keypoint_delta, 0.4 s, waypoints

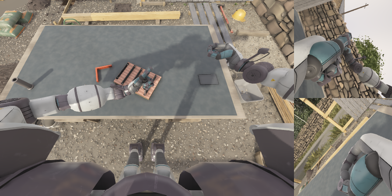R 333 442 467, -92 20 33, 37 20 91, 0, tips 25 51 132, 28 64 135, 9 56 78. L 46 506 271, 80 -31 -51, -52 7 -85, 0, tips 84 -118 98, 31 -44 81, 7 -42 72. Base. Head 0 68. Camera 724, 0 93 38, 100 0 0

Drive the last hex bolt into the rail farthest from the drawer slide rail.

R500500500500501501500501501t500502500i500498499m500500500 L499498498506498508504498509t499500500i500498495m500496497 B500500500
